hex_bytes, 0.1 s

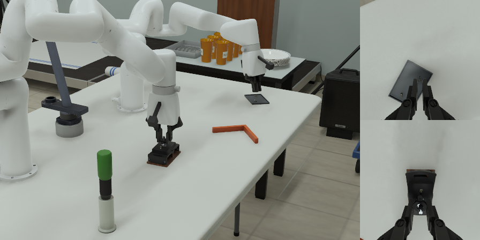R -39 701 1608, 1 100 0, -94 1 35, 24. L 338 713 2172, 17 96 -22, -77 0 -64, 9. Camera 786, 1 37 93, 100 -2 0

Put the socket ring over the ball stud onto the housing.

7F97FD820800800800FFF800800800800800800E41
